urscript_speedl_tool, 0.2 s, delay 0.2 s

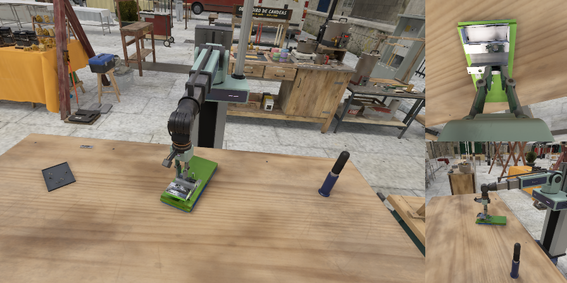R -75 589 617, 0 100 1, -92 -1 39, 17. Base. Camera 686, 4 57 82, 100 -8 0

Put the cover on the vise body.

speedl(in_tool([-0.002, -0.008, 0.009, 0.00, 0.00, 0.00]), a=5)
rq_move(254)
set_base([0.000, 0.000, 0.00])
